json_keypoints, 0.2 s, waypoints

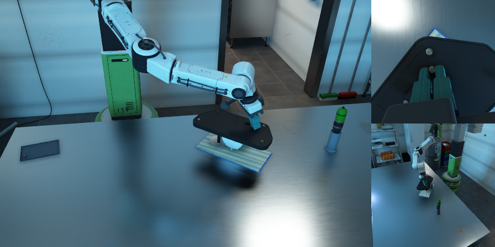R 736 518 151, -5 33 -94, 99 15 0, 8. Base. Camera 1736 107 844, -83 12 -55, 14 99 0
{"arm": {"points": [741.9, 478.2, 264.4, 721.6, 516.0, 151.5, 749.6, 520.3, 151.5]}, "base": [0.0, 0.0, 0.000]}

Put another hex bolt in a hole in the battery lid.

{"arm": {"points": [741.5, 479.2, 264.3, 721.8, 516.4, 151.1, 747.8, 520.3, 150.9]}, "base": [0.2, -0.3, 0.000]}
